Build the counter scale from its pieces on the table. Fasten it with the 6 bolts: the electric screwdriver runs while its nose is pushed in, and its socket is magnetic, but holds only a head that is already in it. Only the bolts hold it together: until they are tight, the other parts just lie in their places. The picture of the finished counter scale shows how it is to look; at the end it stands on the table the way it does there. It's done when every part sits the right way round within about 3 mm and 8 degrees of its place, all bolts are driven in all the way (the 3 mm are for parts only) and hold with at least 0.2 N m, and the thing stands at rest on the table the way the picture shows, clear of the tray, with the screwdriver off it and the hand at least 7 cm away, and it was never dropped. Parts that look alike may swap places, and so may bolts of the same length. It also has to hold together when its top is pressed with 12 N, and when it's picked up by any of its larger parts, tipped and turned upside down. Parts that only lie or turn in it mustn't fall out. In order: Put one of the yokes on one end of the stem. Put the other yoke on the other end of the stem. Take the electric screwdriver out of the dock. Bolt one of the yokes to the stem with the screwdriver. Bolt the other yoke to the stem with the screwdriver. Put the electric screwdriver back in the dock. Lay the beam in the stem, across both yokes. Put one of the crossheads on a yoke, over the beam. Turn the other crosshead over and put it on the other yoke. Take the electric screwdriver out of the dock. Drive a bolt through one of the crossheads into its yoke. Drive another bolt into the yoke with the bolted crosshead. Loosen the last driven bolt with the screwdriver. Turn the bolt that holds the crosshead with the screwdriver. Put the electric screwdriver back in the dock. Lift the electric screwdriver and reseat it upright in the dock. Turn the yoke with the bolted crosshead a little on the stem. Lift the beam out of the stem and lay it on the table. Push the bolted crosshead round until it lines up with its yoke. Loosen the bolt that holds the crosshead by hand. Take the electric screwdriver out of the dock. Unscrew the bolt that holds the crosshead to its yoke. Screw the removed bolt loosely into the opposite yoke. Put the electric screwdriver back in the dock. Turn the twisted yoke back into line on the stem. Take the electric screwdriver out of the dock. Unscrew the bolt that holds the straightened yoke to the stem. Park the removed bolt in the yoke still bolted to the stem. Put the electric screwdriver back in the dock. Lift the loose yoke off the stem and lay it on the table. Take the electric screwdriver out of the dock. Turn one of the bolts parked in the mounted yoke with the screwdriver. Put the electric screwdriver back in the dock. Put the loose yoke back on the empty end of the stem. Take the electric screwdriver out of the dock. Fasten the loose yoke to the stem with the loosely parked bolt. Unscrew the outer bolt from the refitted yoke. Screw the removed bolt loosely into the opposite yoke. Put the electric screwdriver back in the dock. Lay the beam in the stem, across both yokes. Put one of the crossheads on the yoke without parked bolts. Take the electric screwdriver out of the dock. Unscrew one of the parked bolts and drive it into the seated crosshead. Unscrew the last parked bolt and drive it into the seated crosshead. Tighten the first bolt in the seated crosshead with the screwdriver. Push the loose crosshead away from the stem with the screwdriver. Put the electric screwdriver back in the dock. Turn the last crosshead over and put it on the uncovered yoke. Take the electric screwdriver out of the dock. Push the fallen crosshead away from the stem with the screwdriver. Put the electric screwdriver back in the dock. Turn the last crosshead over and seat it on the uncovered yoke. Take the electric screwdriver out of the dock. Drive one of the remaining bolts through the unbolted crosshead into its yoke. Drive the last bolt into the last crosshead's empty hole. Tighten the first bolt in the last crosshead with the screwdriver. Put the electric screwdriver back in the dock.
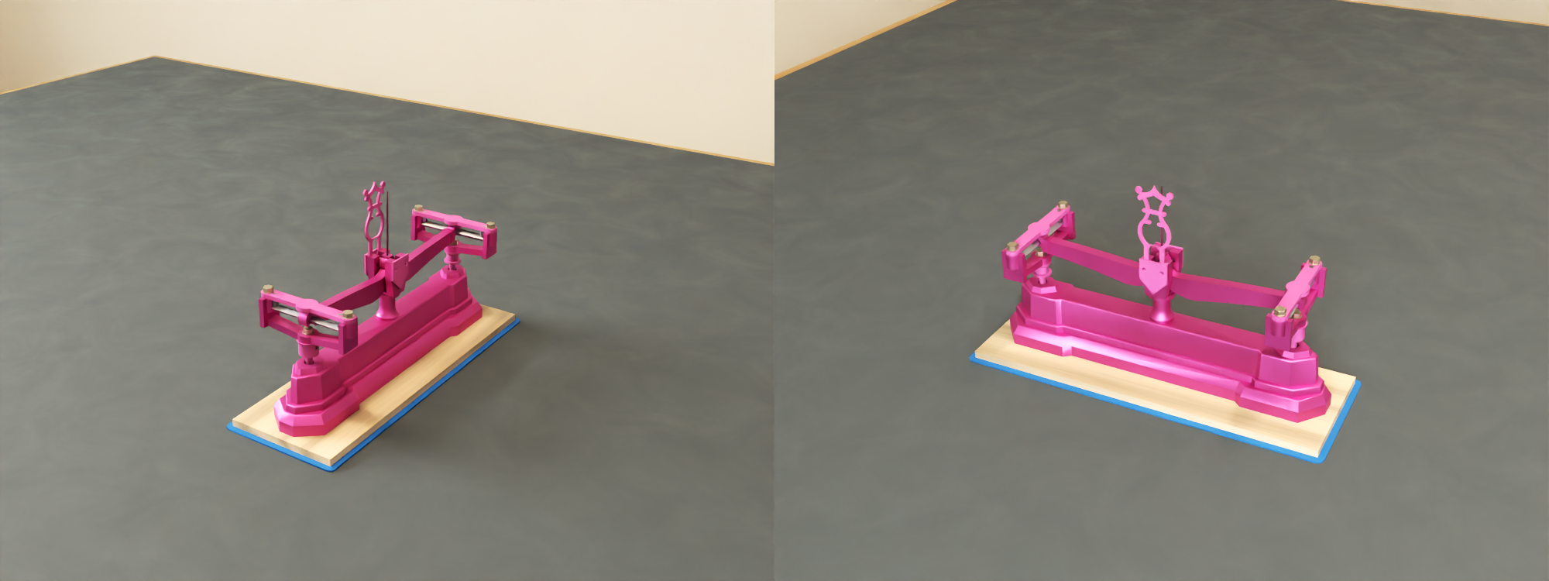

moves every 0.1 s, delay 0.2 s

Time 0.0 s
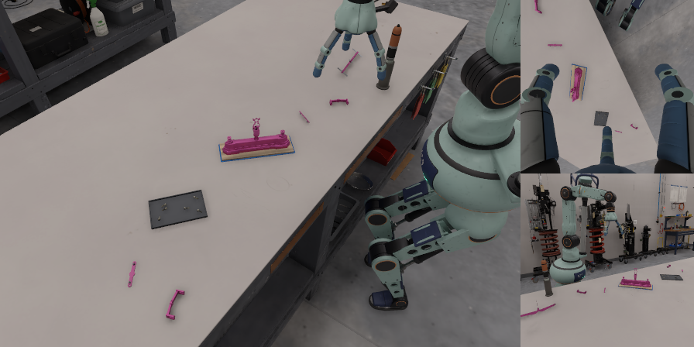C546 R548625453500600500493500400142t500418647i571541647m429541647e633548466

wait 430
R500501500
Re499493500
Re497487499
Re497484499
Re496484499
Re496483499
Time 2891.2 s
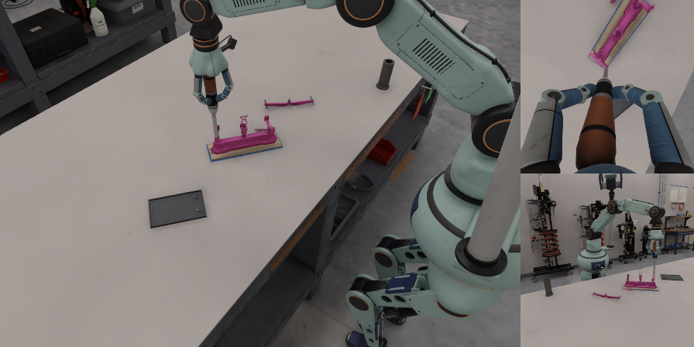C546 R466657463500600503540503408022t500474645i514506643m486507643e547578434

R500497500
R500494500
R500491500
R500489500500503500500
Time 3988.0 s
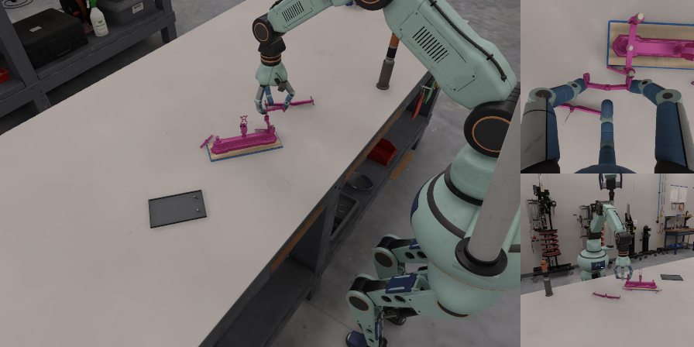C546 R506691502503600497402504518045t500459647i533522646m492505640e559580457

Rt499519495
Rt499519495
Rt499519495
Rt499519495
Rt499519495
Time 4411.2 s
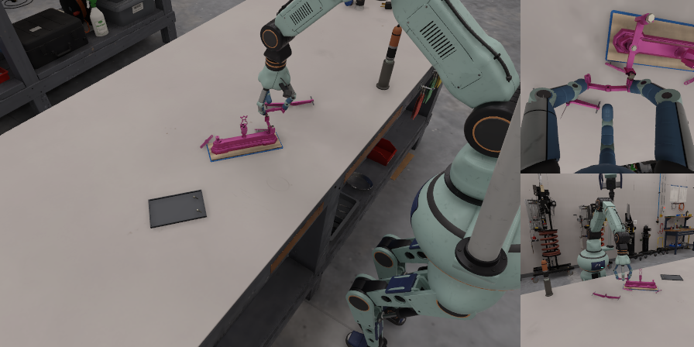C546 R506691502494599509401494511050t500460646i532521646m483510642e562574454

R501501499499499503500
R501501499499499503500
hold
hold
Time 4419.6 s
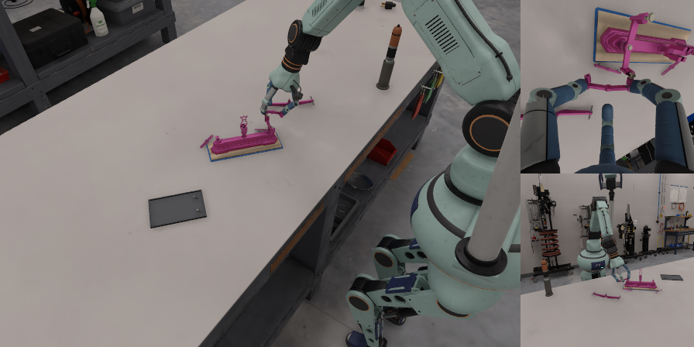C546 R506693502465594497407466513050t500460646i533521646m483510642e568572459

R500500499t499514497
Rt499514497
Rt499514497
Rt499514497
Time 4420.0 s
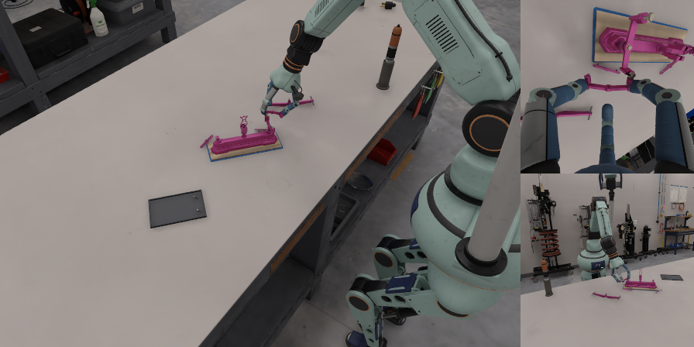C546 R506694502463593497408464514050t500460646i533521646m483510642e569572459

hold
hold
Rt499514496
Rt499514496
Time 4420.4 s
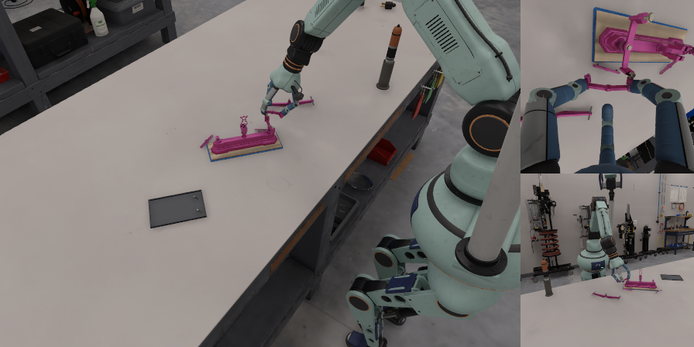C546 R506694502463593497408464514050t500460646i533521646m483510642e569572459

hold
Rt499514497
Rt499514497
Rt499514497
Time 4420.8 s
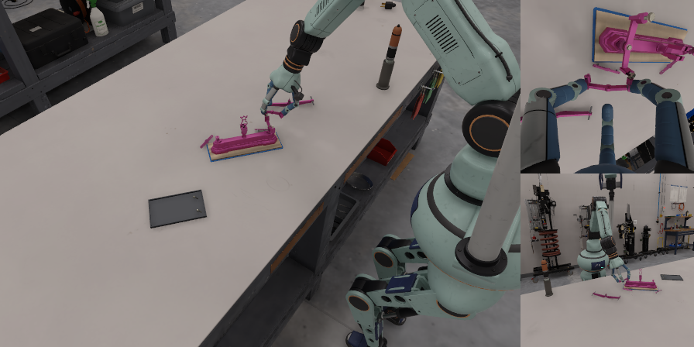C546 R506694502463593497408464514050t500460646i533521646m483510642e569572459

Rt499514497
Rt499514497
hold
Rt499514496
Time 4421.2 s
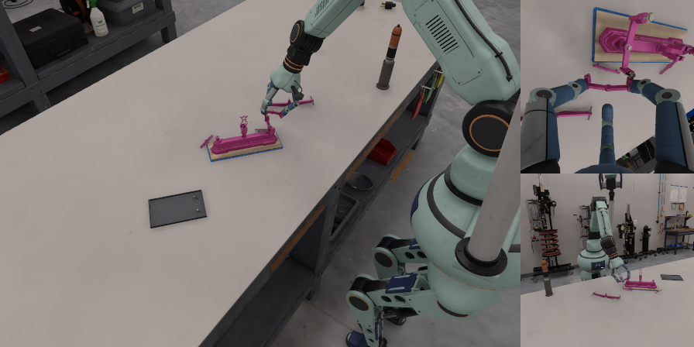C546 R506694502463593497408464514050t500460646i533521646m483510642e569572459

Rt499514496
hold
Rt499514497
Rt499514497
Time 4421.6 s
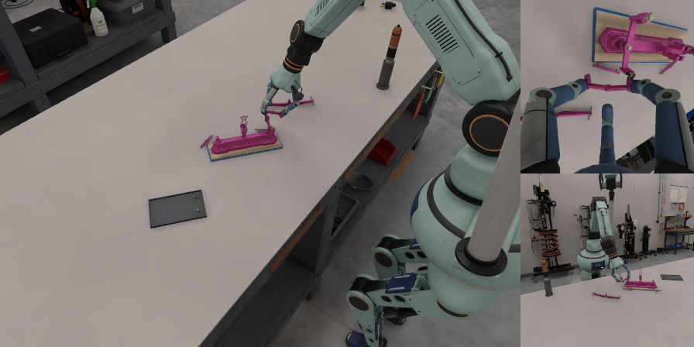C546 R506694502463593497408464514050t500460646i533521646m483510642e569572459

Rt499514497
Rt499514497
Rt499514497
hold
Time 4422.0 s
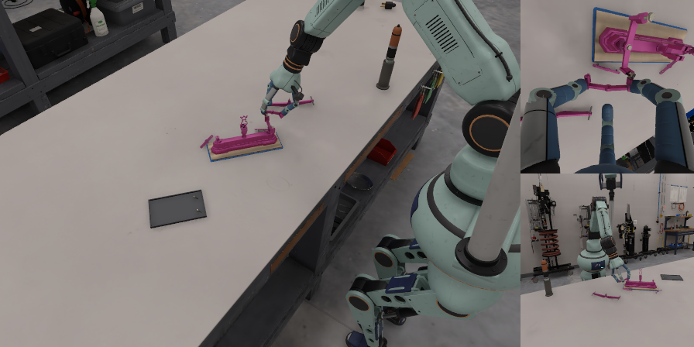C546 R506694502463593497408464514050t500460646i533521646m483510642e569572459

hold
Rt499514496
Rt499514496
hold
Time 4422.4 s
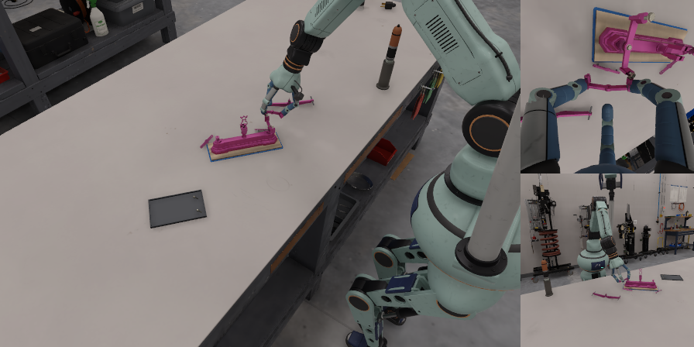C546 R506694502463593497408464514050t500460646i533521646m483510642e569572459

Rt499514497
Rt499514497
Rt499514497
Rt499514497
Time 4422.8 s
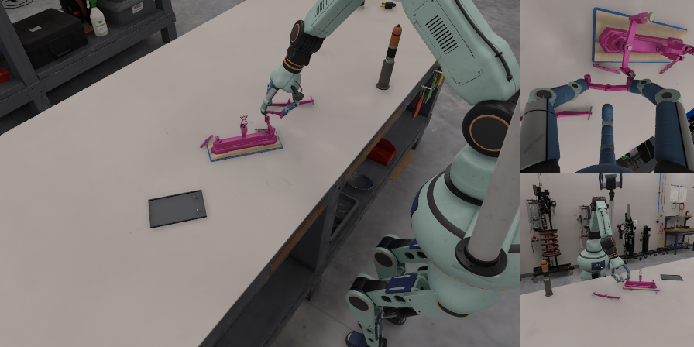C546 R506694502463593497408464514050t500460646i533521646m483510642e569572459

Rt499514497
Rt499514497
hold
hold
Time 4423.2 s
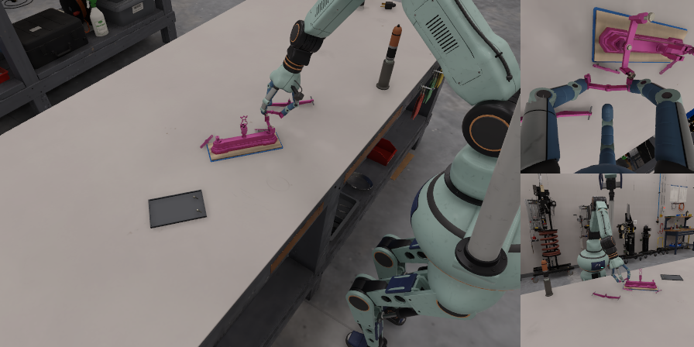C546 R506694502463593497408464514050t500460646i533521646m483510642e569572459

Rt499514496
Rt499514496
Rt499514497
Rt499514497
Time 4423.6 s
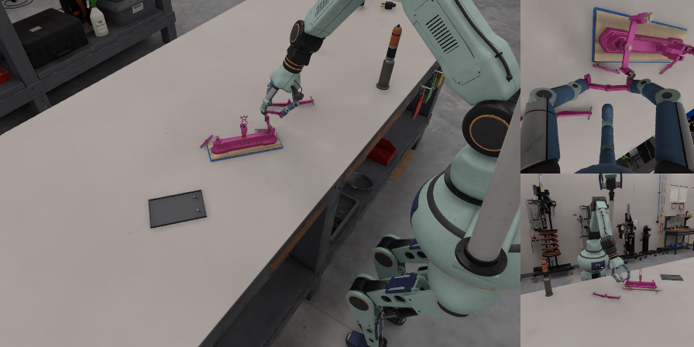C546 R506694502463593497408464514050t500460646i533521646m483510642e569572459

Rt499514497
Rt499514497
Rt499514497
hold
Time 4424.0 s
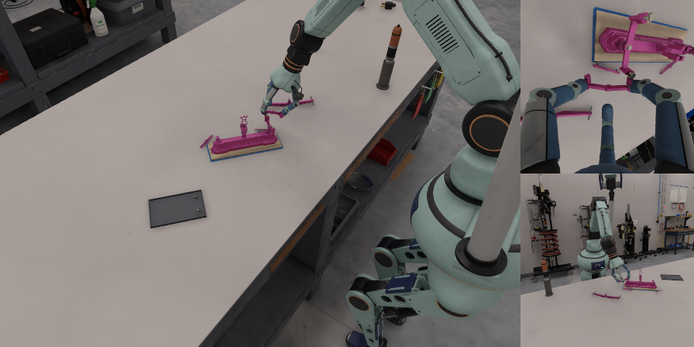C546 R506694502463593497408464514050t500460646i533521646m483510642e569572459

Rt499514496
Rt499514496
hold
Rt499514497
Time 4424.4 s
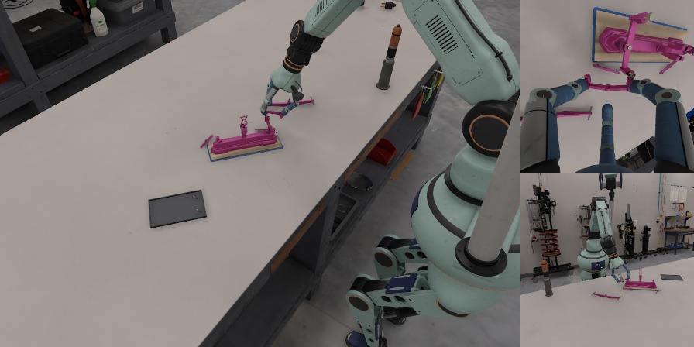C546 R506694502463593497408464514050t500460646i533521646m483510642e569572459

Rt499514497
Rt499514497
Rt499514497
Rt499514497
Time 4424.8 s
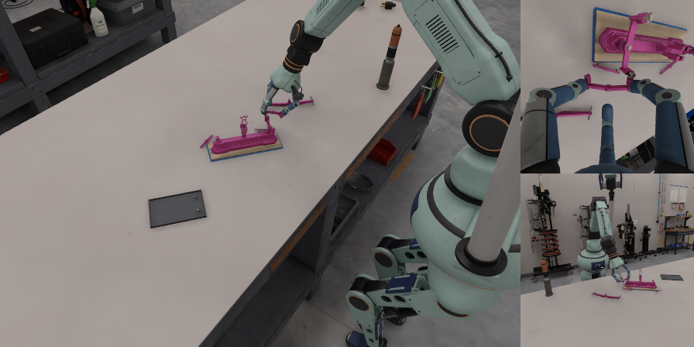C546 R506694502463593497408464514050t500460646i533521646m483510642e569572459

Rt499514497
hold
Rt499514496
Rt499514496
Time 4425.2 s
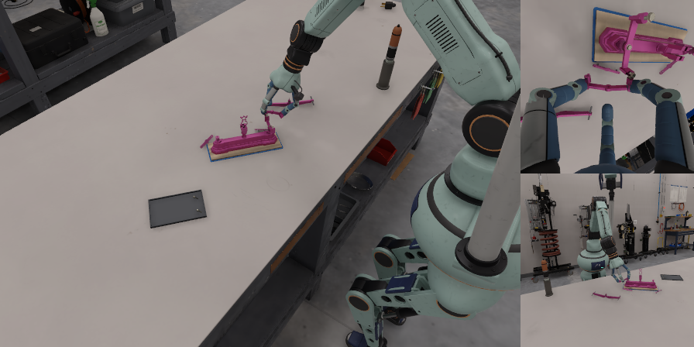C546 R506694502463593497408464514050t500460646i533521646m483510642e569572459

hold
Rt499514497
Rt499514497
Rt499514497
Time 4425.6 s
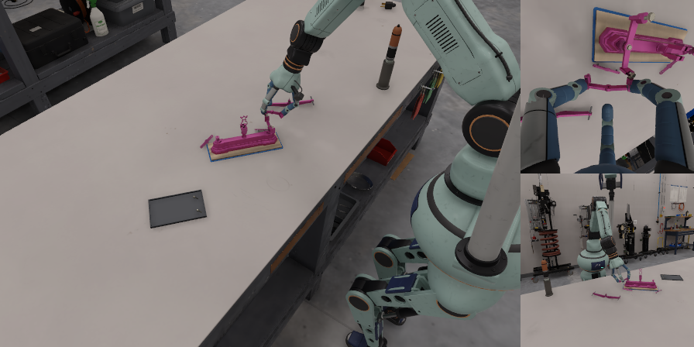C546 R506694502463593497408464514050t500460646i533521646m483510642e569572459

Rt499514497
Rt499514497
hold
Rt499514496
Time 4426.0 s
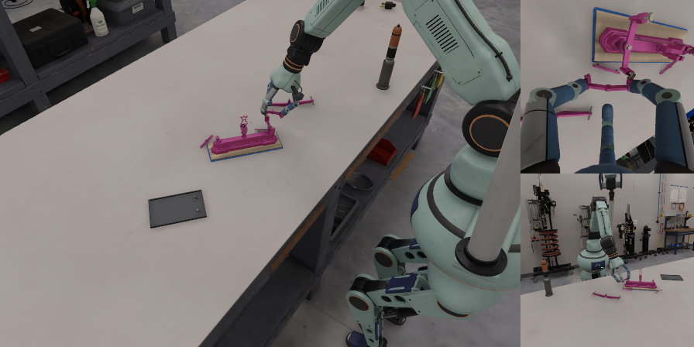C546 R506694502463593497408464514050t500460646i533521646m483510642e569572459

Rt499514496
hold
Rt499514497
Rt499514497
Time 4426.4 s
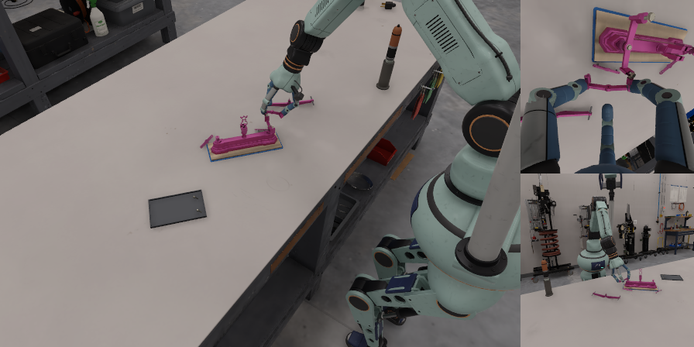C546 R506694502463593497408464514050t500460646i533521646m483510642e569572459

Rt499514497
Rt499514497
Rt499514497
hold
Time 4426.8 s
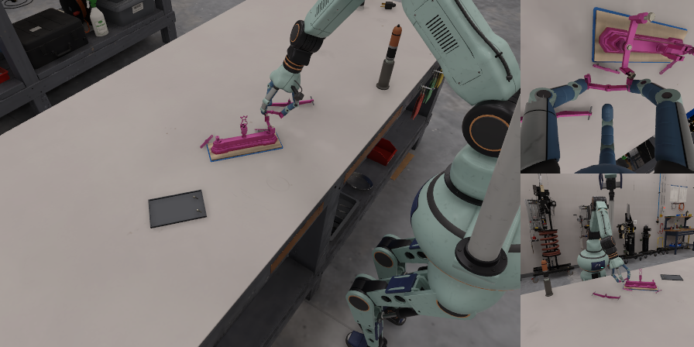C546 R506694502463593497408464514050t500460646i533521646m483510642e569572459

Rt499514496
Rt499514496
hold
Rt499514497
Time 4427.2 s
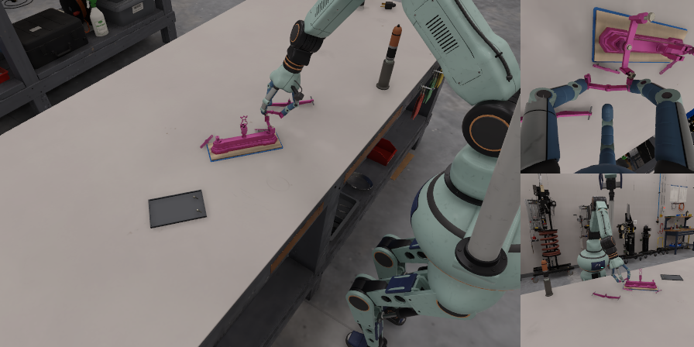C546 R506694502463593497408464514050t500460646i533521646m483510642e569572459

Rt499514497
Rt499514497
Rt499514497
Rt499514497
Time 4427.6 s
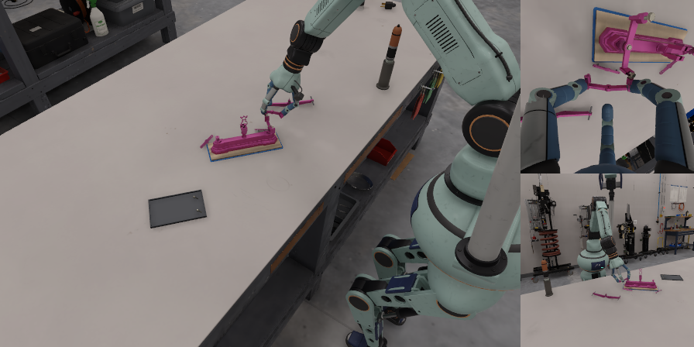C546 R506694502463593497408464514050t500460646i533521646m483510642e569572459

Rt499514497
Rt499514496
Rt499514496
hold
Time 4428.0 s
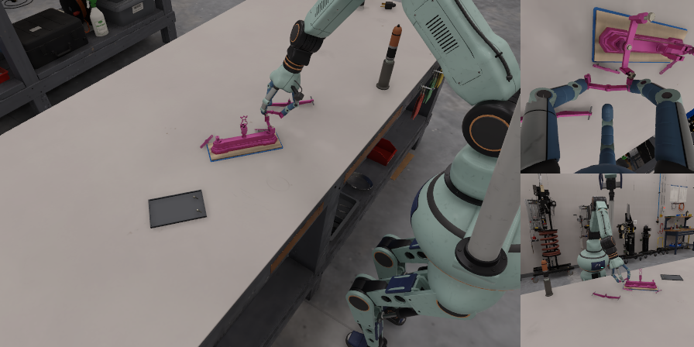C546 R506694502463593497408464514050t500460646i533521646m483510642e569572459

Rt499514497
Rt499514497
Rt499514497
Rt499514497
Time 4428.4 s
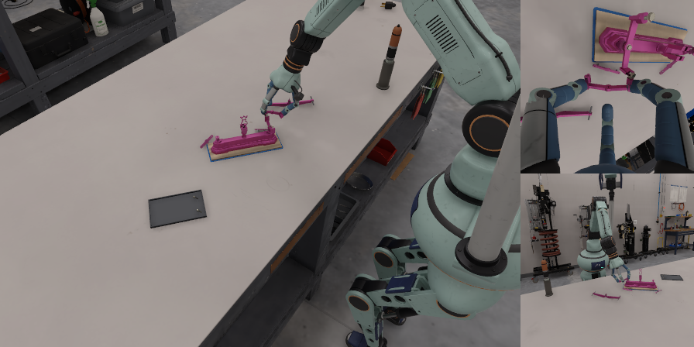C546 R506694502463593497408464514050t500460646i533521646m483510642e569572459

Rt499514497
Rt499514496
Rt499514496
hold
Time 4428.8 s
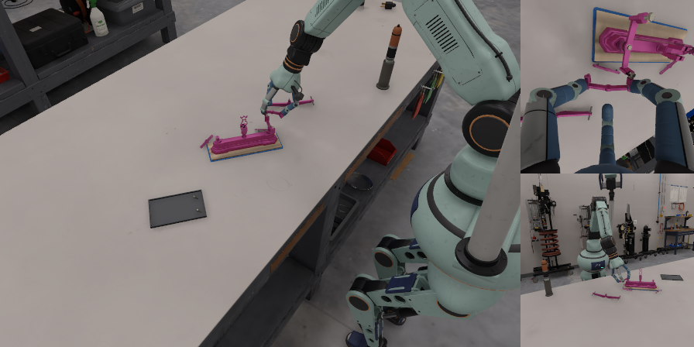C546 R506694502463593497408464514050t500460646i533521646m483510642e569572459

Rt499514497
Rt499514497
Rt499514497
Rt499514497
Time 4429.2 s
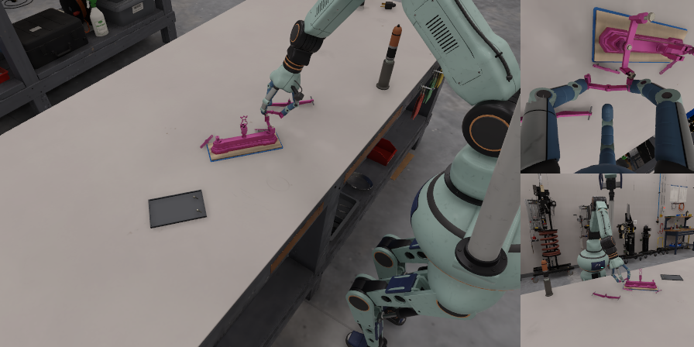C546 R506694502463593497408464514050t500460646i533521646m483510642e569572459

Rt499514497
Rt499514496
Rt499514496
Rt499514497
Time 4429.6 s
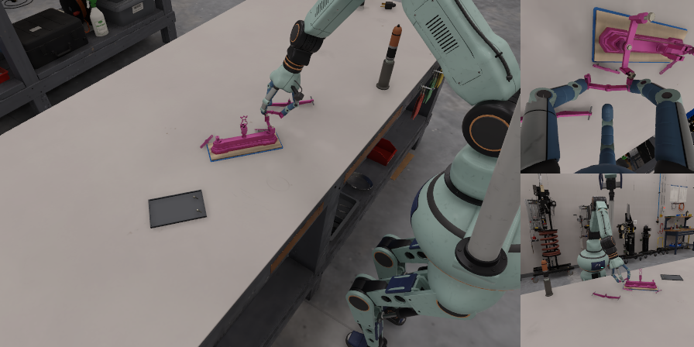C546 R506694502463593497408464514050t500460646i533521646m483510642e569572459

Rt499514497
Rt499514497
Rt499514497
Rt499514496
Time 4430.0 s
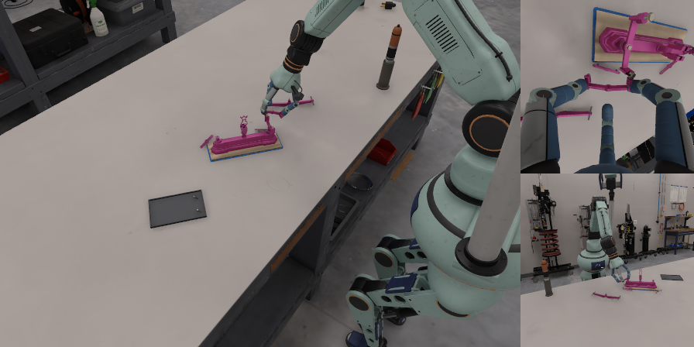C546 R506694502463593497408464514050t500460646i533521646m483510642e569572459

Rt499514496
Rt499514497
Rt499514497
Rt499514497
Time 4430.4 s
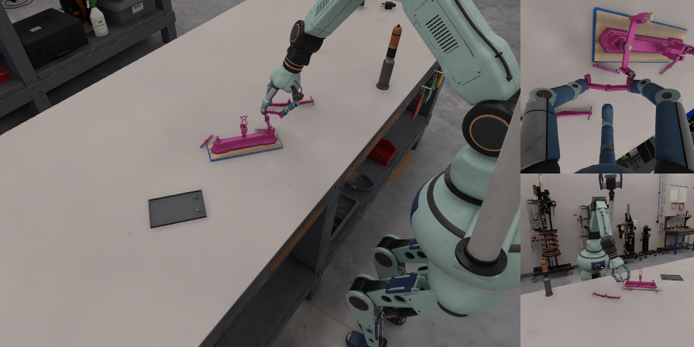C546 R506694502463593497408464514050t500460646i533521646m483510642e569572459

Rt499514497
Rt499514497
Rt499514496
Rt499514496
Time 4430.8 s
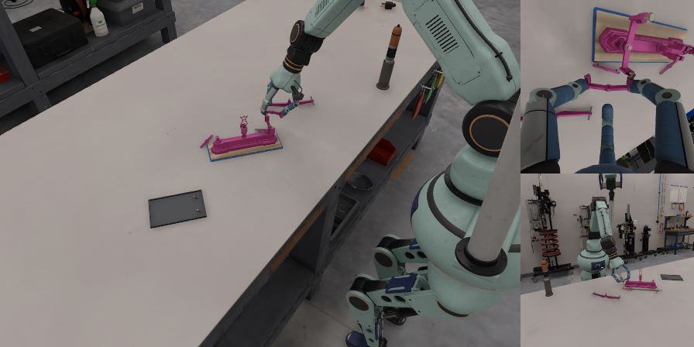C546 R506694502463593497408464514050t500460646i533521646m483510642e569572459

Rt499514496
Rt499514497
Rt499514497
Rt499514497
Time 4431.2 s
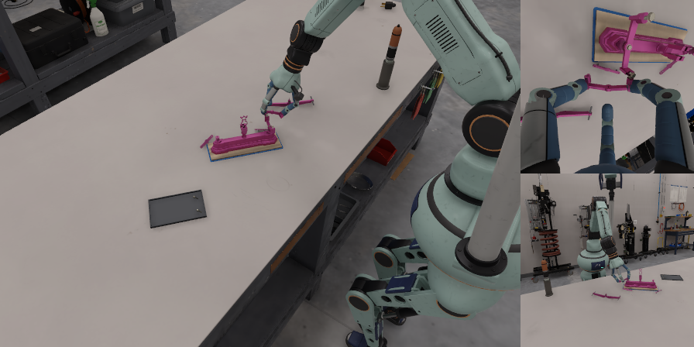C546 R506694502463593497408464514050t500460646i533521646m483510642e569572459

Rt499514497
Rt499514497
Rt499514496
Rt499514496
